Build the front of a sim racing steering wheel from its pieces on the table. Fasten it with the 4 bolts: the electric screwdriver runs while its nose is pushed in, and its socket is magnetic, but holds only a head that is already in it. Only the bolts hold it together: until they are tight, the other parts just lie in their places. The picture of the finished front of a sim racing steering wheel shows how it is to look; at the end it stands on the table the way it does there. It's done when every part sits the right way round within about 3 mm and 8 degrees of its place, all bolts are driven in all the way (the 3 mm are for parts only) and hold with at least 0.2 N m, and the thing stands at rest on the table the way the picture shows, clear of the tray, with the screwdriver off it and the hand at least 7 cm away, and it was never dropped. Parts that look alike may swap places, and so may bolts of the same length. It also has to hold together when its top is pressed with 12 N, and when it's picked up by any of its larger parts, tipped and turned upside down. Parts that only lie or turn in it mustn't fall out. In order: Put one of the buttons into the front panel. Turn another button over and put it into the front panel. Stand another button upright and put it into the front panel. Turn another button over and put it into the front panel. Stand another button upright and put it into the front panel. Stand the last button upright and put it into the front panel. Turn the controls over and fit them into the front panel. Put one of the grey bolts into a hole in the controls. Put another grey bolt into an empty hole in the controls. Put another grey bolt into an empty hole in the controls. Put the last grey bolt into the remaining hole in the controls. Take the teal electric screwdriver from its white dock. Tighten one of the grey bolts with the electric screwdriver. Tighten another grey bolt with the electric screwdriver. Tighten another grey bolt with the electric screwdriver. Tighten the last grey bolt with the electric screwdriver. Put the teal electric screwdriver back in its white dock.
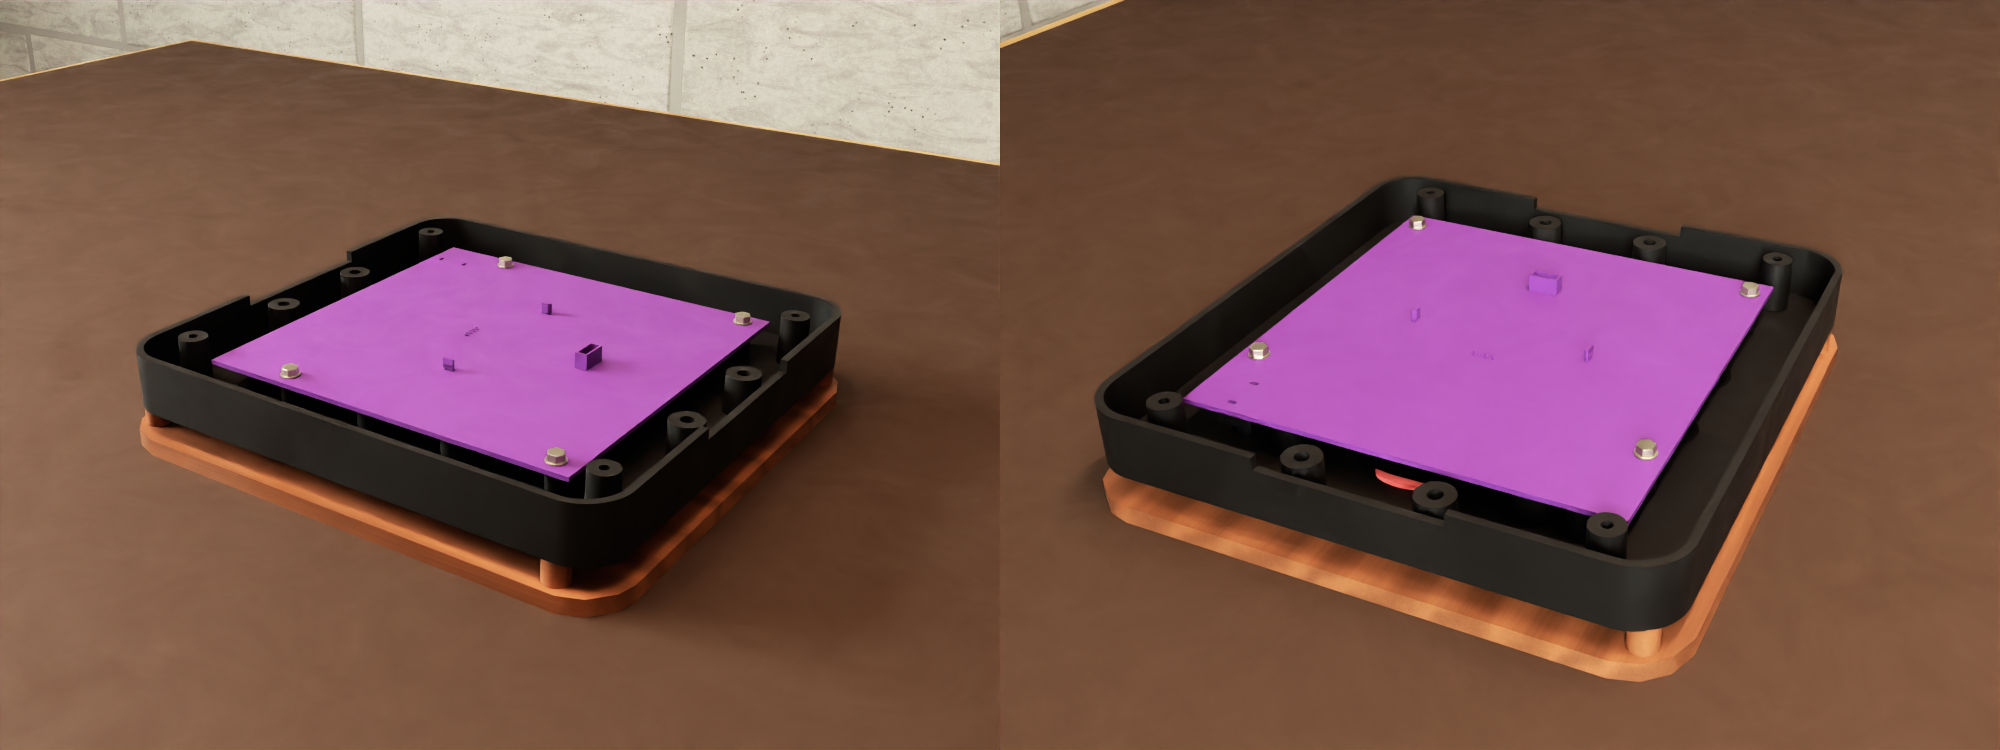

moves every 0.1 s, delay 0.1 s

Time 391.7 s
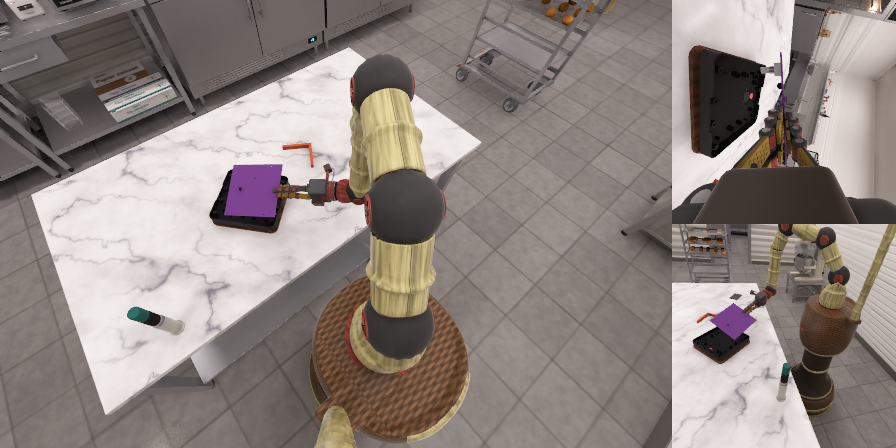C560 R448698399402516515480406474001e519581367

R500536499486503502500
R502537499489503502500
R502534498493502501500
R501530497496501500500
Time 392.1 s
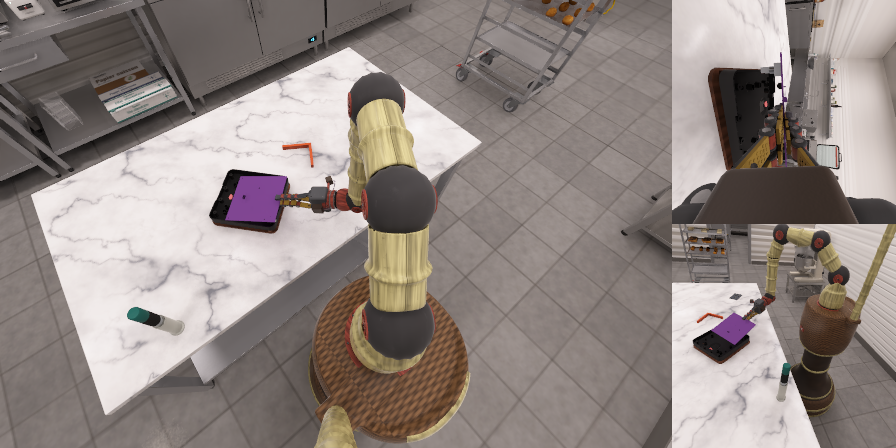C560 R448712399402516516483402494001e519594373

R499521498498501500500
R499514498
R500506499
hold
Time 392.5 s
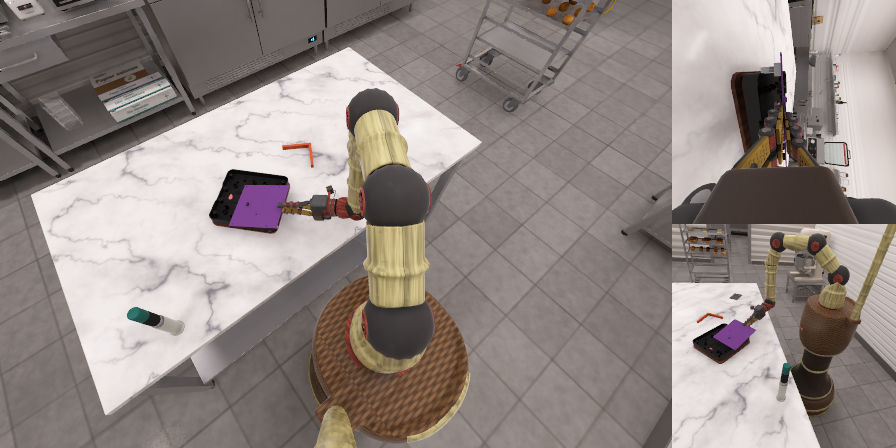C560 R448723398403516516484401499001e518604377

hold
hold
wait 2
R500499499
R500501498
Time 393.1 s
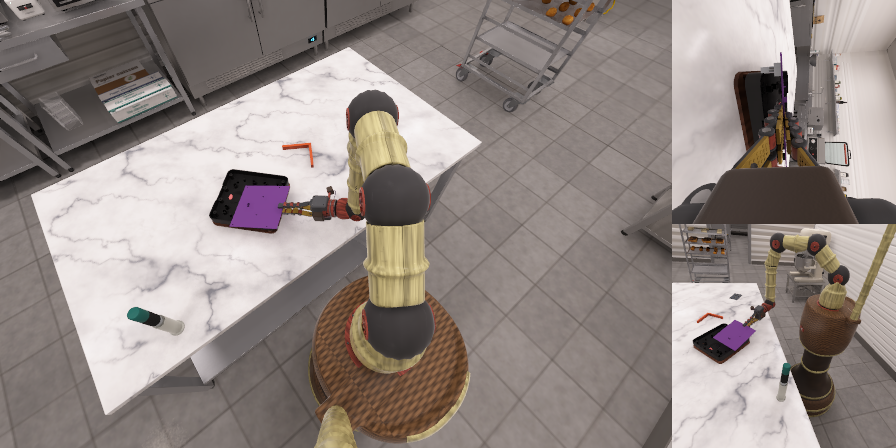C560 R449723399403516516483401499001e518604377

R500504498
R499508498
R499511499
R498513499
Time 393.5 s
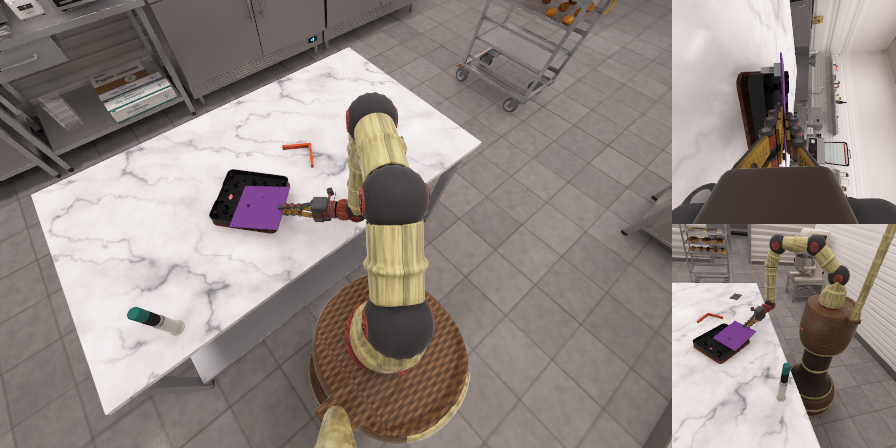C560 R448725398403515516484401499001e518607378

R499514498
R498513498
R499509498
R500505498
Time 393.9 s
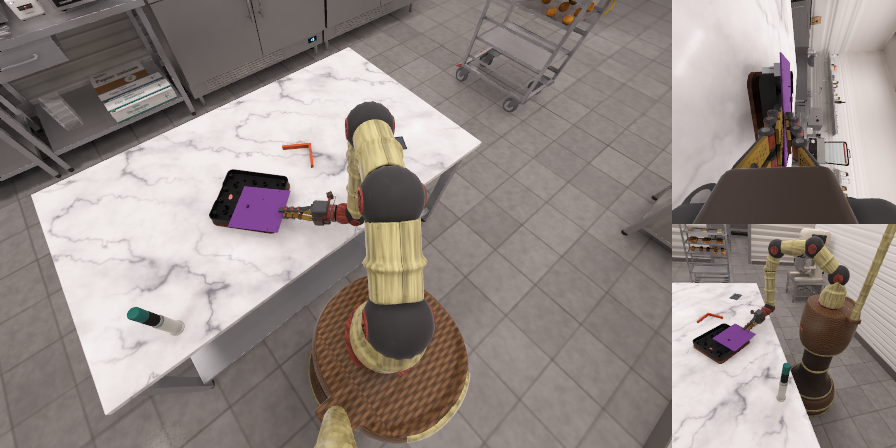C560 R448730398402514516486401499003e518613379

hold
R500500499
hold
hold
hold
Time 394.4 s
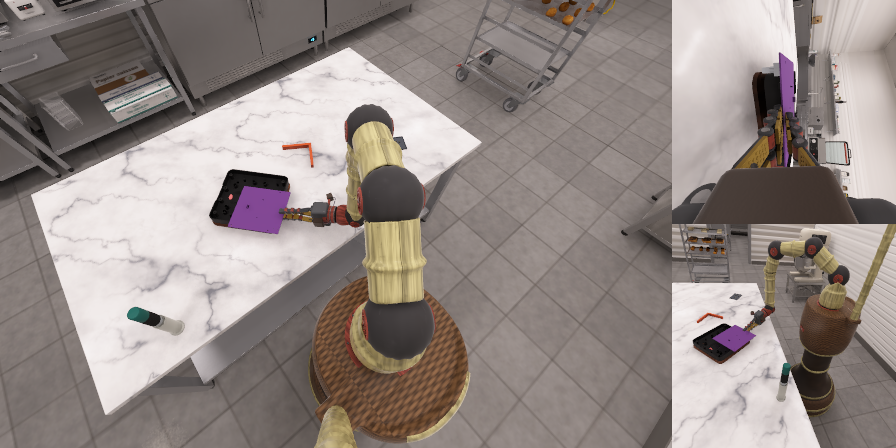C560 R448733398402514516486401499003e518615379

R500499499500500497520
hold
hold
R500499499501500498500
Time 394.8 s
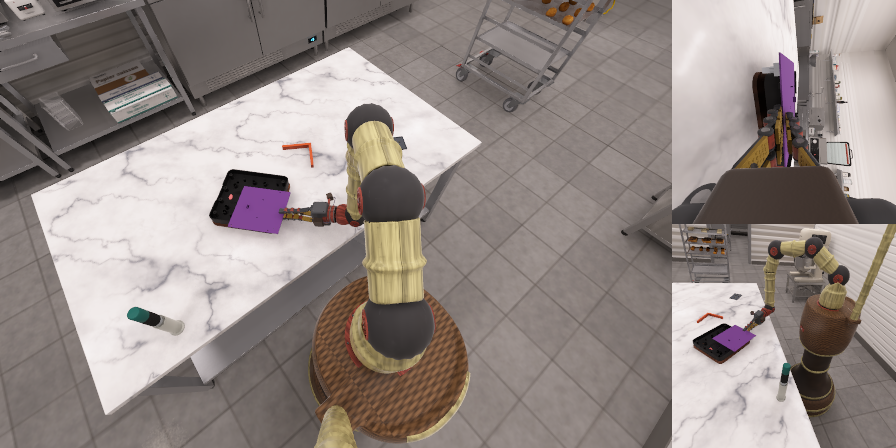C560 R448733398402515516485401500003e518614379

hold
hold
hold
hold
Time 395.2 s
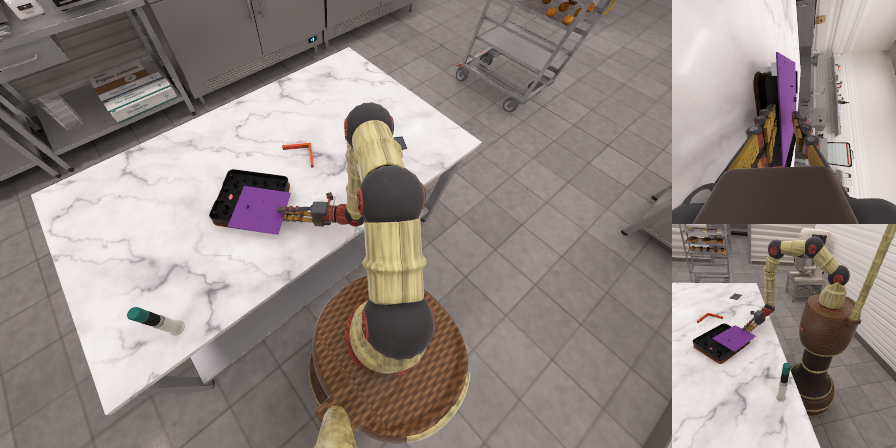C560 R448733398403516516483401499026e518613379

R500499498
hold
hold
R500498499
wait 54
R500498499500500500503
R503498499500500500503
R506498498500500500503
R511498497501500500503
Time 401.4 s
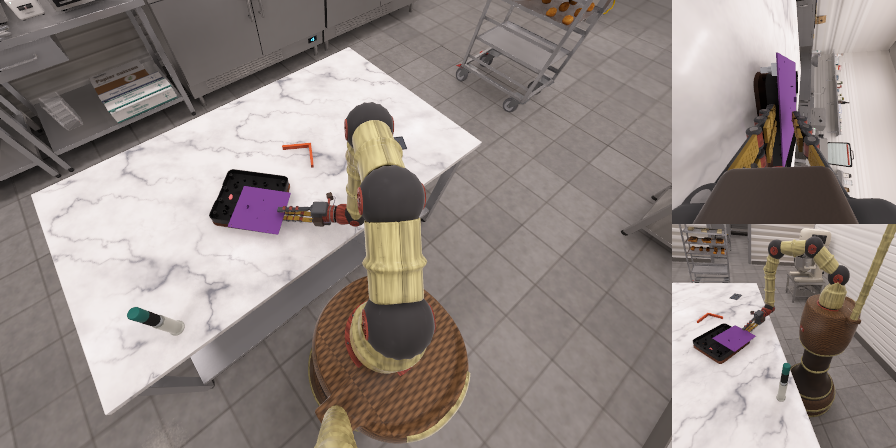C560 R448733398403517516483401499026e518613379

R515497495501500499503
R517495495504499498495
R514492495507498496500
R509489497511496493500
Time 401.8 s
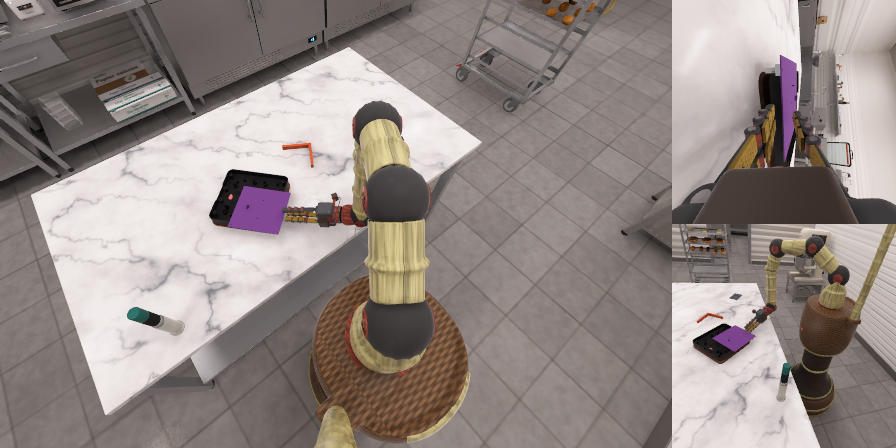C560 R453732397403517516482402498029e523612379

R504487498514495490500
R501486500516495489500
R498486500516494489500
R496485500516493489500
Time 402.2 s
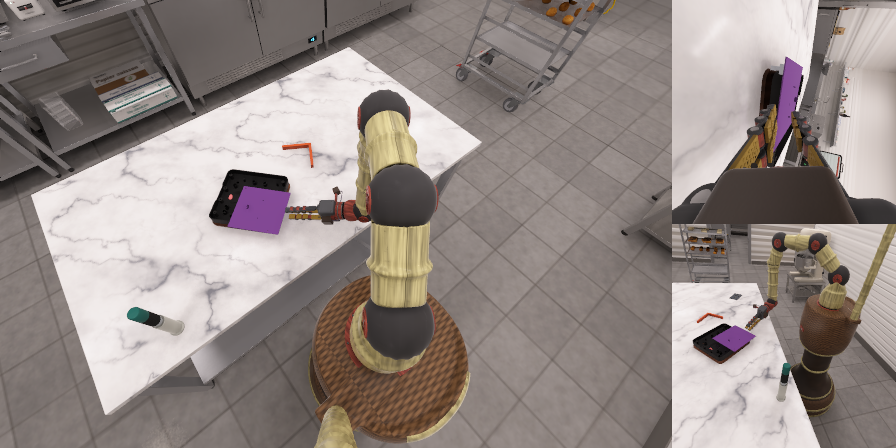C560 R456729396404525515473406481024e524602376

R495485500516493489500
R494486500515493489500
R493488500515492490500
R492488500515491490500
